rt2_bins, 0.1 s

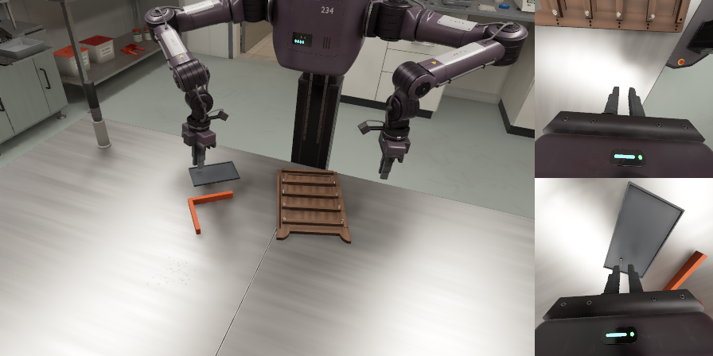R 459 -252 806, 10 -3 -99, 43 90 1, 14. L 366 299 862, 0 0 -100, -97 -26 0, 16. Base. Camera 1314 248 1490, -76 -24 -60, -33 94 4

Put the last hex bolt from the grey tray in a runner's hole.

0 128 126 128 127 129 119 222 128 128 128 128 128 128 218 128 128 128
